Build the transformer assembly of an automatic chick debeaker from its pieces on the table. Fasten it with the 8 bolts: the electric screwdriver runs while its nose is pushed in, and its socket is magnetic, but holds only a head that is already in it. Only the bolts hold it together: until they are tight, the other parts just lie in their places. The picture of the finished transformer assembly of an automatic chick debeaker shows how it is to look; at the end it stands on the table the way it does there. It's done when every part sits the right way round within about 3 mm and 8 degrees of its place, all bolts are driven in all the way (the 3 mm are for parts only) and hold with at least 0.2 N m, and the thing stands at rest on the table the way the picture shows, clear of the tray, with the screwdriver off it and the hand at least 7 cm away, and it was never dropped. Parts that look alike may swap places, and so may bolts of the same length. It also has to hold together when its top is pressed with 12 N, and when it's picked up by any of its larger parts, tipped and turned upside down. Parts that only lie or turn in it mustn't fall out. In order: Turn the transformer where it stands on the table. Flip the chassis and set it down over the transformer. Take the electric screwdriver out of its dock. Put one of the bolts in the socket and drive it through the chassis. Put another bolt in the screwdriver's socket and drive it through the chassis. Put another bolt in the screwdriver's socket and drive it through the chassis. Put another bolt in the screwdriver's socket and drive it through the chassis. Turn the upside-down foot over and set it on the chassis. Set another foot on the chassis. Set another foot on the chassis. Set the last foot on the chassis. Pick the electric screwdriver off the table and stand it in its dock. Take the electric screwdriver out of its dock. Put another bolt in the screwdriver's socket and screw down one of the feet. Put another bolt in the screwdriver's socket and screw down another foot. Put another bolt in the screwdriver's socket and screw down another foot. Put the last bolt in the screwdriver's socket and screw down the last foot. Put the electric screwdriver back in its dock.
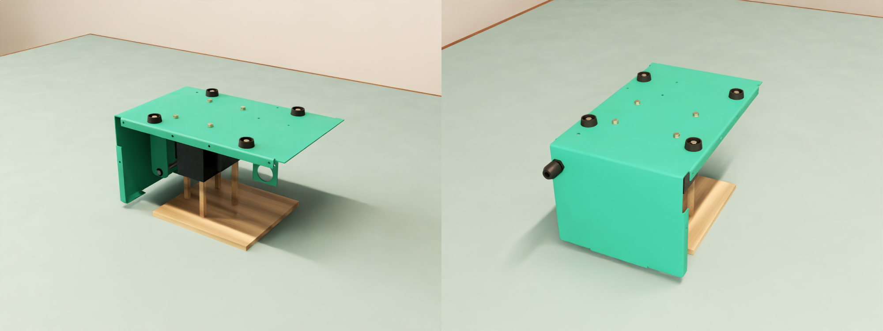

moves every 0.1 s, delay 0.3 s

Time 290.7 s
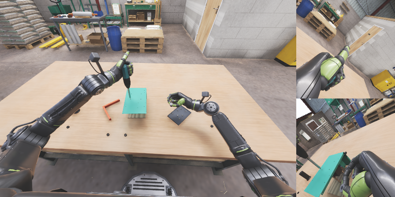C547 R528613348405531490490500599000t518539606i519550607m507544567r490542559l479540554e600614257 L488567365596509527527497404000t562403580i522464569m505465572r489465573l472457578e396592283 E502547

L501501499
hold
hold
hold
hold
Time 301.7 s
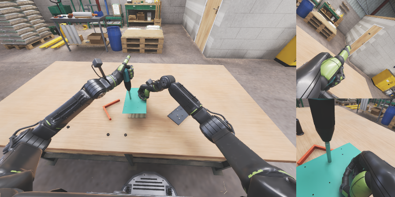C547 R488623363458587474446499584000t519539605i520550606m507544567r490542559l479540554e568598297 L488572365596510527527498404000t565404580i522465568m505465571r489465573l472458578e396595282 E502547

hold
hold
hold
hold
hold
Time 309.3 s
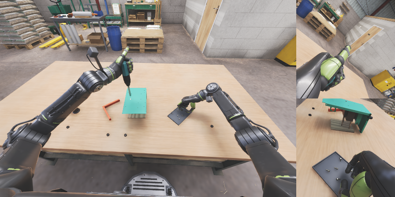C547 R561644352485594470410500544007t517531606i518563608m506544574r490540566l479539560e597596284 L488563365596509527527497404000t565404580i522464567m505466571r489465573l472459577e396591284 E502547

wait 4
R499500498
R498503497
R498507497
R497510497
R496512496
R497512495
R498509496501499500500
R499505498
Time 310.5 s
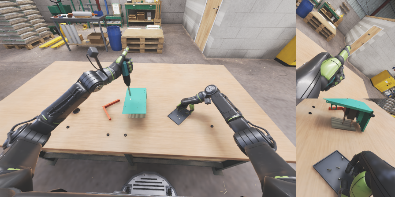C547 R560648351484594470410500544007t517531606i518563608m506544574r490540566l479539560e597597284 L488563365596509527527497404000t565404580i522464567m505466571r489465573l472459577e396591284 E502547

hold
R500500499
Re501496502
hold
hold
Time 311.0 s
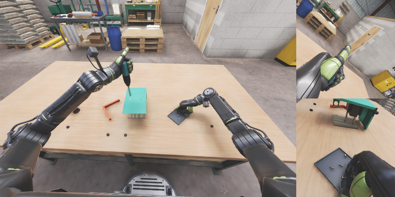C547 R559652350485594470410499544007t517531606i518563608m506544574r490540566l479539560e596599283 L488563365596509527527497404000t565404580i522464567m505466571r489465573l472459577e396591284 E502547

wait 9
R500500499
R500502499
R500503499
R499503499
hold
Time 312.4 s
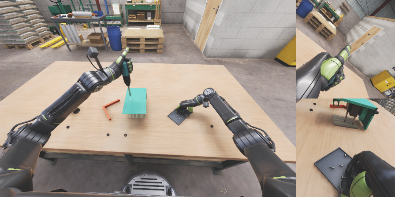C547 R559652350485594470410499544007t517531606i518563608m506544574r490540566l479539560e596599283 L488563365596509527527497404000t565404580i522464567m505466571r489465573l472459577e396591284 E502547

Rt499503500i500497500
R500501498t499505500i500495500 L500499499
hold
R500500498i501495500
Ri501495500
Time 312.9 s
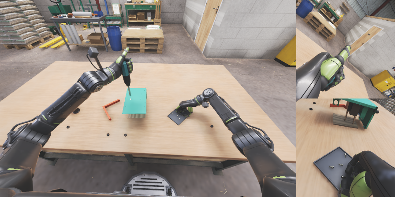C547 R560653351485594470410499544007t518531606i518562607m506544574r490540566l479539560e596599284 L488563365596509527527497404000t565404580i522464567m505466571r489465573l472459577e397591285 E502547

Rt500502500
Rt500497500i500495500
R499498499t500500499i500499500
R499499499t500503499i500497498m500500497r500500497l500500498
R500502498l501500497
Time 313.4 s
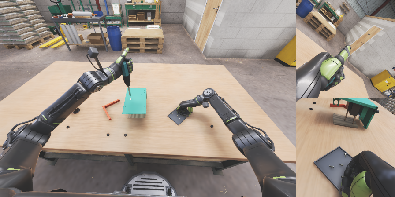C547 R560653350485594470410499544000t518536606i519554608m506544574r490540566l479539560e596599283 L488563365596509527527497404000t565404580i522464567m505466571r489465573l472459577e396591284 E502547

R500502498t500504499i500497498m500500497r500500497
Rm500500497r500500497l501501497
Rm500500497r500500497
Rm500500497r500500497l500500498
Rm500500497r500500497l500500498
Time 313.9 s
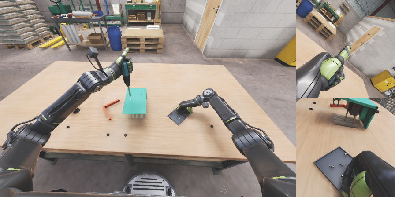C547 R560653350485594470410499544000t518538605i519551606m506544571r490540563l479539557e596599283 L488563365596509527527497404000t565404580i522464567m505466571r489465573l472459577e396591284 E502547

Ri500497499m500500497l500500498
Rm500500497r500501498l500501498
Rm500500497
Rt500503500m500501498r499501499l500501499
Rr499501499l500501499e484515499
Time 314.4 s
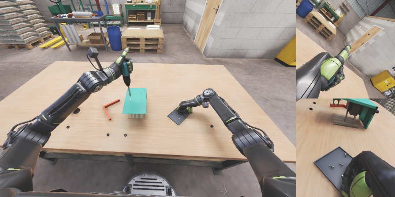C547 R560653350485594470410499544000t518538605i519551606m507544566r490540559l479540553e596599283 L488563365596509527527497404000t565404580i522464567m505466571r489465573l472459577e396591284 E502547

hold
Rt500502499r500501499
R500500498m500500501r500501500
R500498498l500500501
R500496498t500501500i500498499m500499502r500500501l500499501
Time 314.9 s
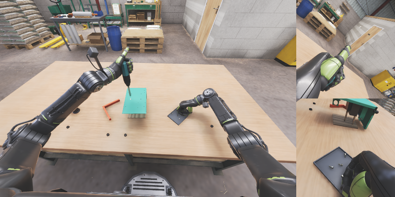C547 R559653351484594471410499544000t518538605i519551607m507545564r490542557l478541552e592602283 L488563365596509527527497404000t565404580i522464567m505466571r489465573l472459577e396591284 E502547

R500492498r500500501
R500488498m500500502r500500501l501499501
R500487499t500502500r500500501
R500488499
R500490499l500500501
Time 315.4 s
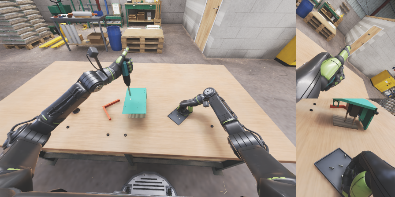C547 R559651350485594470410499544000t518538606i519551607m507544565r490542558l478541553e592602283 L488563365596509527527497404000t565404580i522464567m505466571r489465573l472459577e396591284 E502547

R500493499t500502499i501497498r500500501
R500495499
hold
hold
hold
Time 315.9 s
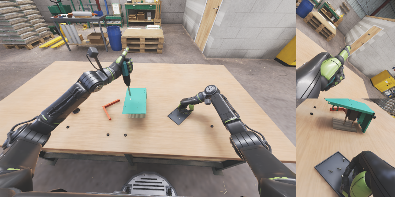C547 R560646350485594470410499544000t518538606i519551608m507544566r490542559l478540554e594601282 L488563365596509527527497404000t565404580i522464567m505466571r489465573l472459577e396591284 E502547

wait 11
R499498499499501500500
R498496499498502501500
R496493499495504503500
R494489499493506504500
R492485498491508506500
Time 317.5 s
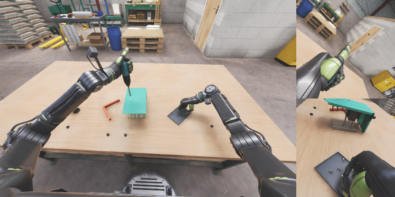C547 R559646350485594470410500544000t518539606i520551607m507545566r490542560l478540554e594601283 L488563365596509527527497404000t565404580i522464567m505466571r489465573l472459577e396591284 E502547

R491483498489509507500
R490482498488510508500
R490482498488511509500
R489483497488511510500
R489483497488511510500
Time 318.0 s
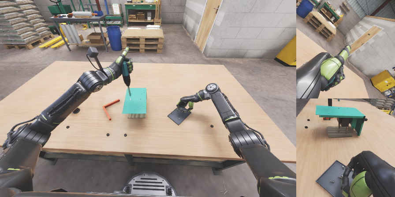C547 R555640349472587459416499555000t518539606i520551607m507545566r490542560l478540554e593601284 L488563365596509527527497404000t565404580i522464567m505466571r489465573l472459577e396591284 E502547

R490483497489511510500
R490484497490511511500
R490484497490510511500
R489485497490510512500
R489486497491511512500 L502496498
